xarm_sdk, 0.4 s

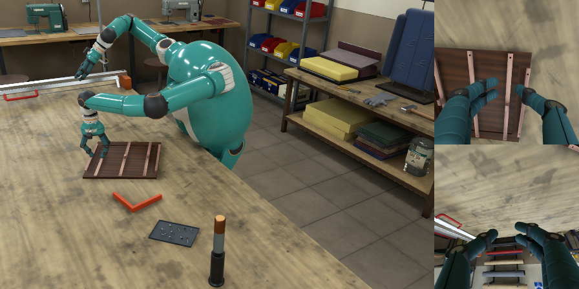R 477 -341 284, 63 -13 -77, 21 98 0, 28, tips 0 -23 146, 12 22 147, -12 22 147. L 539 75 85, -5 2 -100, 88 -47 -5, 27, tips 0 23 146, 12 -22 147, -12 -22 147. Base. Camera 899 1507 890, -49 -74 -47, -85 53 5
right.set_servo_cartesian([477.2, -341.3, 284.2, -180.0, 40.0, 168.1])
right.set_gripper_position(190)
right.move_thumb(0.0, -23.3, 145.5)
right.move_index(11.5, 21.8, 146.5)
right.move_middle(-11.5, 22.2, 146.5)
left.set_servo_cartesian([538.9, 74.7, 85.3, -176.9, 0.1, 61.6])
left.set_gripper_position(185)
left.move_thumb(0.0, 22.8, 145.7)
left.move_index(11.5, -21.8, 146.5)
left.move_middle(-11.5, -21.8, 146.6)
base.move(0.0, 0.0, 0.0)

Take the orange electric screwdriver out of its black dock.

right.move_thumb(0.0, -22.6, 145.5)
right.move_index(11.5, 21.3, 146.4)
right.move_middle(-11.5, 21.9, 146.4)
left.set_servo_cartesian([539.2, 75.2, 114.6, -176.9, 0.1, 61.6])
left.set_gripper_position(187)
left.move_thumb(0.0, 23.0, 146.0)
left.move_index(11.5, -22.3, 146.7)
left.move_middle(-11.5, -22.3, 146.8)
base.move(-0.3, 0.2, 0.0)
